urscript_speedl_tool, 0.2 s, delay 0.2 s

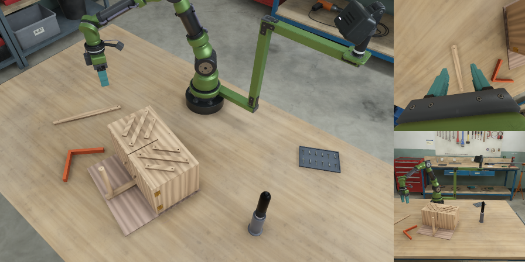R -365 805 963, 0 100 -6, 37 -6 -93, 52. Camera 1745, 0 76 65, 100 0 0

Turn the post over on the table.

speedl(in_tool([-0.038, 0.129, 0.079, -0.67, -0.43, -0.40]), a=5)
rq_move(113)
